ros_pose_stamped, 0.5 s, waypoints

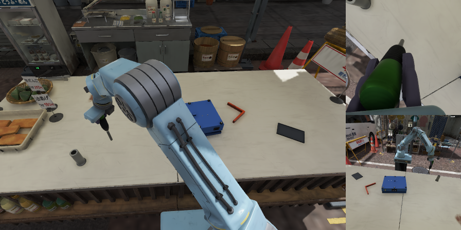R 527 448 294, 18 29 -94, 87 -49 1, 31. Base. Camera 21 180 804, 69 -4 -72, -6 -100 0
pose: {position: {x: 0.5272, y: 0.4480, z: 0.2939}, orientation: {x: -0.850, y: -0.497, z: -0.153, w: 0.082}}
gripper: {position: 0.0307}
base: {forward: 0.0000, left: 0.0000, turn_left: 0.000}

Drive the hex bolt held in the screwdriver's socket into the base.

pose: {position: {x: 0.5636, y: 0.2649, z: 0.2902}, orientation: {x: -0.851, y: -0.495, z: -0.153, w: 0.080}}
gripper: {position: 0.0001}
